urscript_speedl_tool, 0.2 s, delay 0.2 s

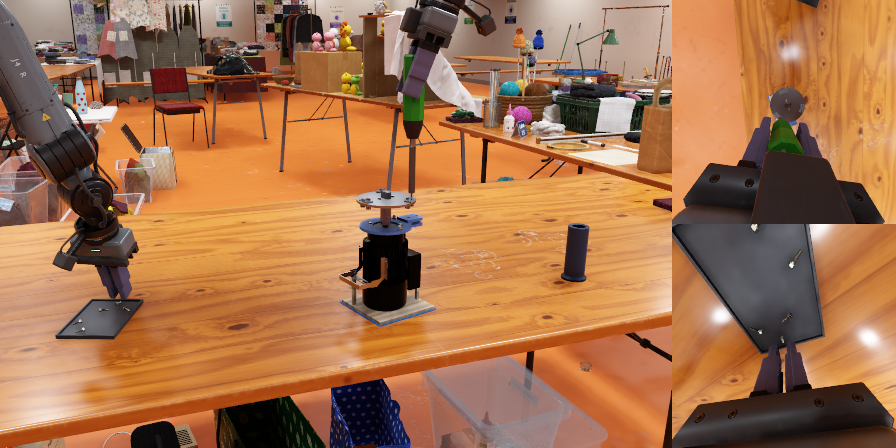R -393 446 1089, 7 95 32, -98 1 20, 11. L 117 92 1057, -34 94 -3, -9 0 100, 37. Base. Camera 1236, 0 29 96, 100 1 0

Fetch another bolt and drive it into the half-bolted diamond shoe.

speedl(in_tool([0.000, 0.000, 0.000, 0.00, 0.00, 0.00]), a=5) # right
rq_move(226) # right
speedl(in_tool([-0.002, -0.003, 0.008, 0.00, 0.00, 0.00]), a=5) # left
rq_move(255) # left
set_base([0.000, 0.000, 0.00])
